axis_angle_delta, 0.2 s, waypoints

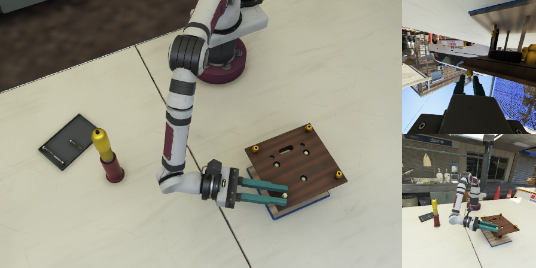R 488 -93 136, 56 83 -1, -83 56 1, 19. Camera 719 -395 1005, -45 21 -87, 43 90 0

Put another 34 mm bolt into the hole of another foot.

position: -0.3 -0.3 0.6; rotation: -0.97 0.24 0.06 0.7
